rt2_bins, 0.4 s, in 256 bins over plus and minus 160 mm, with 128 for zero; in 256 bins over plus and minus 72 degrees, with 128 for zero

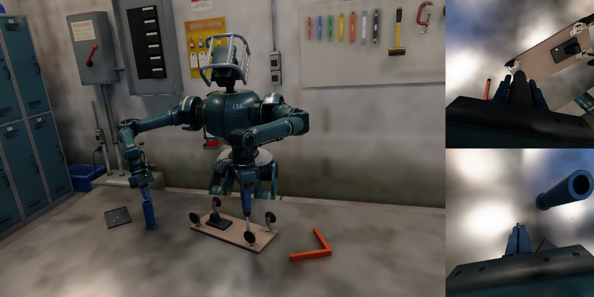R 489 -236 63, 18 31 -93, 98 4 20, 2. L 606 233 174, 1 -1 -100, -86 -51 0, 36. Base. Camera 1493 541 677, -87 -36 -32, -35 93 -10

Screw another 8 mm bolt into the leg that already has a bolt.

0 100 195 139 155 141 90 255 128 128 127 128 128 128 255 128 128 128
